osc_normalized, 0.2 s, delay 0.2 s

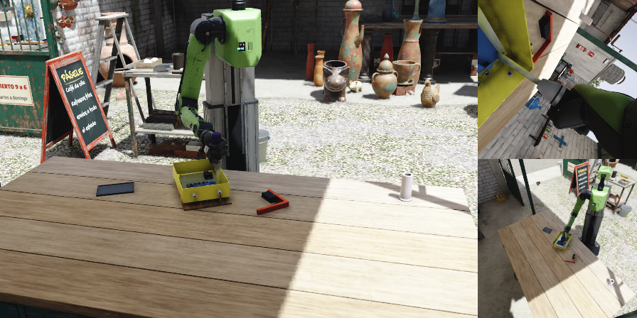R 582 -312 951, 79 -61 -7, 61 79 -7, 0, tips 37 65 102, 19 34 73, 5 33 72, -9 30 65. Base. Camera 2179 -751 1590, -88 30 -37, 34 94 -3

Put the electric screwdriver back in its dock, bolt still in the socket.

[0.006, 0.006, 0.029, -0.015, -0.008, 0.001, 1.00, 0.000, 0.000, 0.000, 0.000, 0.000, 0.000, 0.007, 0.002, -0.004, 0.000, 0.000, 0.000, 0.000, 0.000, 0.000]
